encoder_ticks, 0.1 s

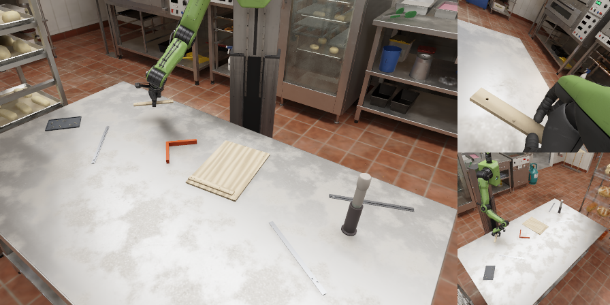R joints 6 25 68 -110 148, 299 -439 62, -4 -10 -99, -92 -38 8, 8, tips 18 30 107, 18 62 108, 7 45 63, -10 43 55. Torso joints 857. Base. Camera 1676 164 845, -79 -14 -59, -17 99 0
2121,2329,2827,793,3737,8,18,30,107,18,62,108,7,45,63,-10,43,55,857,0,0,2048

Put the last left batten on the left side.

2116,2332,2853,768,3738,0,18,33,104,19,56,105,7,45,63,-10,42,56,857,0,0,2048
